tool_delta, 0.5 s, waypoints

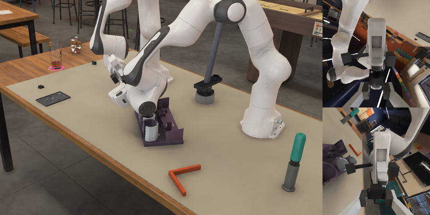R -134 681 1573, 36 1 -93, -46 -87 -19, 30. L -129 671 1544, -36 -1 93, -81 51 -31, 22. Camera 888, 2 46 89, 100 -4 0

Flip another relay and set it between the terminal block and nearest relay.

R500500500500500500517 L500500500500500500492
